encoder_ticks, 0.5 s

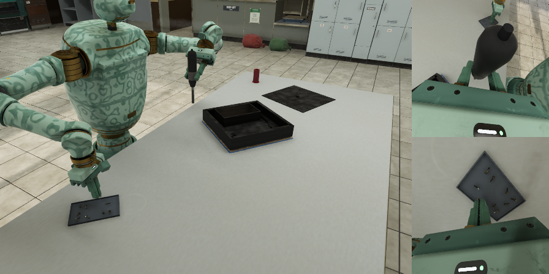R joints 98 84 -102 103 111 -84 -150, 443 -480 803, 5 4 -100, 22 -98 -2, 2. L joints 96 36 -63 104 131 -81 0, 500 14 1054, 0 -75 -67, -100 0 0, 35. Torso joints 225. Base. Camera 1085 -910 1407, -43 75 -50, 87 49 0
3166,3008,893,3217,3311,1095,344,2,3135,2453,1329,3237,3533,1126,2053,35,225,0,0,2048

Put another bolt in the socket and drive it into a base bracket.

3142,3052,935,3449,3175,1286,429,0,3131,2454,1329,3238,3529,1129,2051,0,225,0,0,2048
